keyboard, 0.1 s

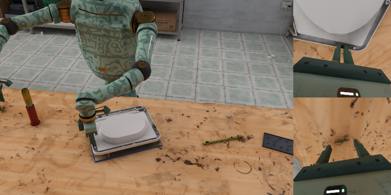R -768 896 1132, 0 100 0, 22 0 -98, 70. L -240 874 852, 0 100 0, 32 0 -95, 10. Base. Camera 937, 0 60 80, 100 0 0

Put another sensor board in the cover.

L> z14
